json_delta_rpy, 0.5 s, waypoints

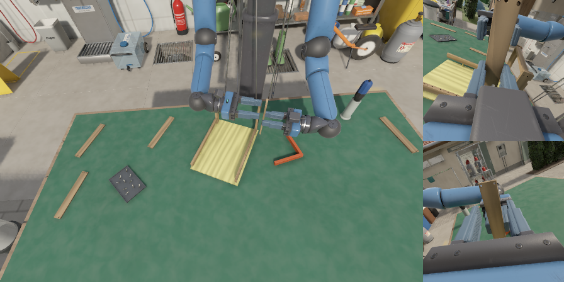R 480 64 253, 0 100 1, 98 0 -18, 46. L 469 102 198, -1 -100 -1, -99 1 17, 29. Base. Camera 1017 67 802, -55 -19 -81, -24 97 -6

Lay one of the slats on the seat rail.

{"right": {"position": {"x": -3.9, "y": 23.8, "z": -4.0}, "rotation": {"roll": 0.0, "pitch": -0.4, "yaw": -1.4}, "grip": 0.06}, "left": {"position": {"x": -0.1, "y": 1.1, "z": -0.1}, "grip": 0.00}, "base": {"forward": -0.1, "left": -0.2, "turn_left": 0.0}}
